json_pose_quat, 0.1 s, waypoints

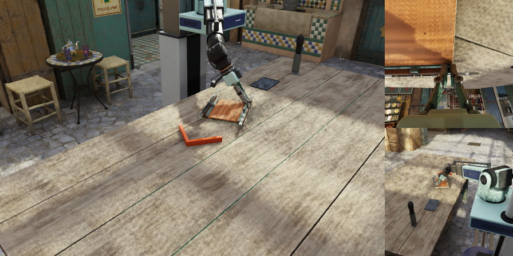R 591 -399 39, 52 23 -82, -41 91 0, 6. Base. Camera 1290 -1474 610, -60 63 -50, 73 68 0
{"arm": {"position": [0.591, -0.399, 0.039], "rotation": [0.292, -0.202, 0.933, 0.061], "gripper": 0.006}, "base": [0.000, 0.000, 0.000]}

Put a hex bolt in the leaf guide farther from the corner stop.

{"arm": {"position": [0.591, -0.399, 0.036], "rotation": [0.292, -0.203, 0.933, 0.061], "gripper": 0.003}}
